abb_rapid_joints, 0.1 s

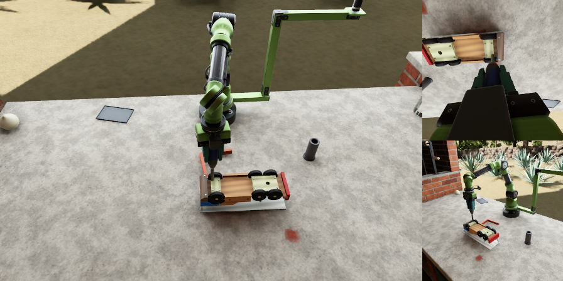R joints 0 21 -10 85 -22 88 -42, 439 -59 979, 0 0 -100, 10 -99 0, 33. Camera 1060 -115 1685, -70 6 -71, 7 100 1
MoveAbsJ [0.1,21.2,-10.0,85.0,-22.0,88.2,-42.2], vmax, fine, tool0;
g_MoveTo 32.8;

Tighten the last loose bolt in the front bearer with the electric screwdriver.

MoveAbsJ [0.1,21.3,-10.0,86.0,-21.3,86.5,-41.6], vmax, fine, tool0;
g_MoveTo 22.7;
